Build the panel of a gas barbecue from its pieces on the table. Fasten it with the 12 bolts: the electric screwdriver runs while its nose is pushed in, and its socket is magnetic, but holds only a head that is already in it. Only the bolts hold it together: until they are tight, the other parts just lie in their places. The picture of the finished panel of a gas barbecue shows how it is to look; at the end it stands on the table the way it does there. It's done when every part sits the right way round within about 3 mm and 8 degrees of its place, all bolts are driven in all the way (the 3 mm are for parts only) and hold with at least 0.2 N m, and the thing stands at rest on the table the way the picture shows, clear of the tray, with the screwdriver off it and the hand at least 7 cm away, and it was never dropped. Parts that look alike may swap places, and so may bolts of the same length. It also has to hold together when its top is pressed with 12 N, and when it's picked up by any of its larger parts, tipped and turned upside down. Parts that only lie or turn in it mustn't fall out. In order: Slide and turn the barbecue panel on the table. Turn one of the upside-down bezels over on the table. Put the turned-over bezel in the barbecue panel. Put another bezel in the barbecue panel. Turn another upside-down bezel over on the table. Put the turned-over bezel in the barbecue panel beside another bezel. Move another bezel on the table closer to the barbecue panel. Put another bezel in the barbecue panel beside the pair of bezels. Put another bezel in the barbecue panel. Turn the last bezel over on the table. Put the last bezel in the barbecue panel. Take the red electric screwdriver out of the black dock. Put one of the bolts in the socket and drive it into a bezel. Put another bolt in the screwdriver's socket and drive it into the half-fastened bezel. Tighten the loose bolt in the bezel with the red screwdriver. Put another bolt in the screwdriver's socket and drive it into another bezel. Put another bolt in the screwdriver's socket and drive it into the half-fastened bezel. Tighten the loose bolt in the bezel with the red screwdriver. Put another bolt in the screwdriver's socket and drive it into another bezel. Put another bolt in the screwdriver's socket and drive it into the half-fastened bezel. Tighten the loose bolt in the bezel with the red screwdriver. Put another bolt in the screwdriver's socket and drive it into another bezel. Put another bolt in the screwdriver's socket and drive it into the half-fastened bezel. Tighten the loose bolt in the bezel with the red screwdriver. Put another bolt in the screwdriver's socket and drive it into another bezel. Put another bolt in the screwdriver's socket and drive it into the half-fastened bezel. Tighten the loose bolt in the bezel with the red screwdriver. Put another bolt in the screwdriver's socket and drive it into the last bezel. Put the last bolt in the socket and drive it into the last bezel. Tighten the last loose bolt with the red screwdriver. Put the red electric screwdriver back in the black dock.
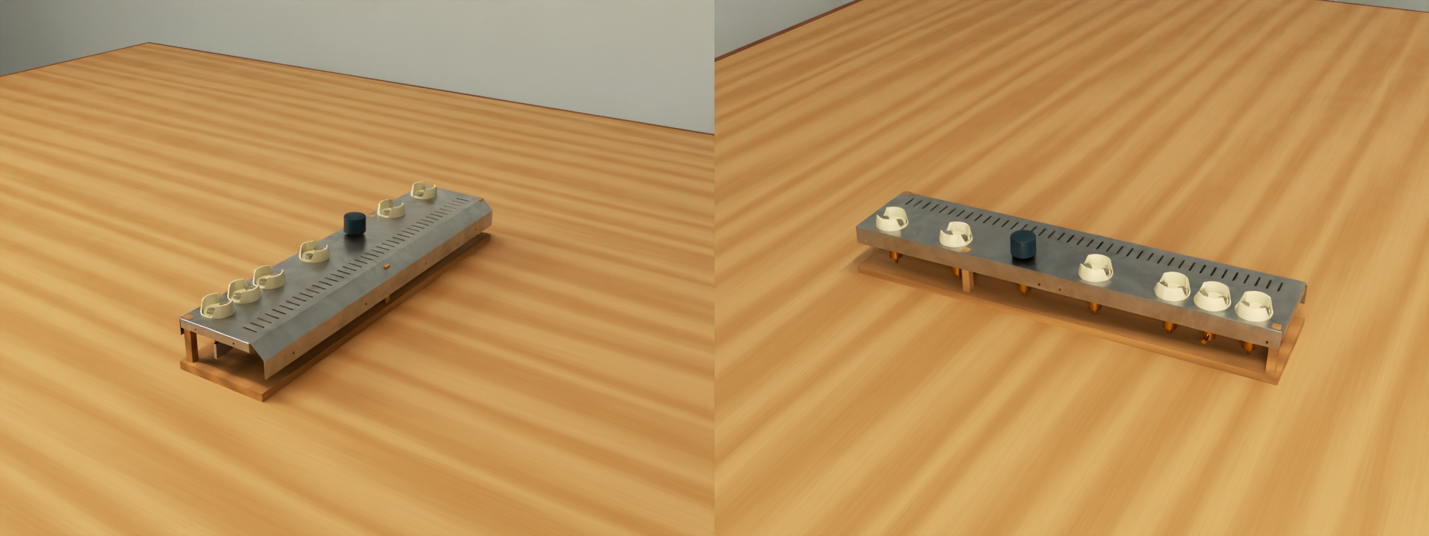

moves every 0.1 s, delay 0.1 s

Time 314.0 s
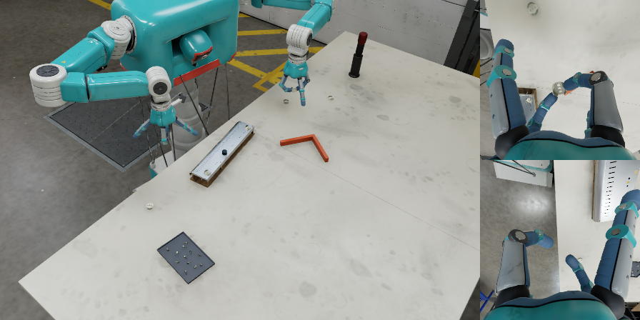C544 R444738520500600500508500400030t500478611i595500610m500522611r404500608e374677504 L549736579500600500595500531018t500516611i583500618m500485611r417500618e580681647

L460517476500508500500
L461516476500508500500
L462516477499508500500
L461516478499508500500
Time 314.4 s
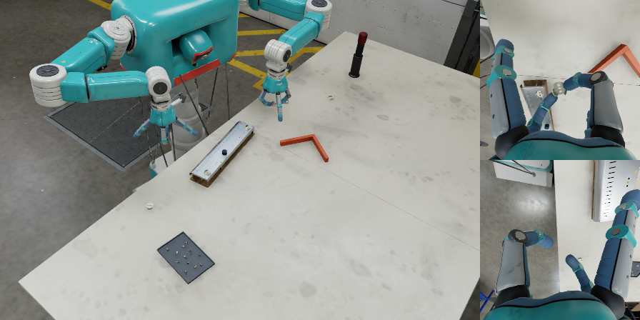C544 R444738520500600500508500400030t500478611i595500610m500522611r404500608e374677504 L532744568500600501598500519018t500516611i583500618m500485611r417500618e573687631

L460517479500508500500
L461519479500507500500
L465518481499507500500
L471515485499506500500
